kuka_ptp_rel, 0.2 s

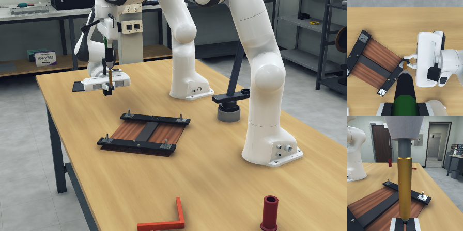R joints -18 24 18 140 85 82 18, 479 -161 158, 0 100 -4, 100 0 0, 3. L joints 30 21 25 90 -10 70 57, 479 -152 350, 2 0 -100, 0 -100 0, 30. Camera 908 1616 789, -34 -86 -39, -93 38 -1

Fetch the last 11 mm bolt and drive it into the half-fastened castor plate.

R: GRIP(0.0)
L: PTP_REL {A1 0.20, A2 0.26, A3 0.01, A4 -0.44, A5 -0.11, A6 0.21, A7 0.18}
L: GRIP(0.2)
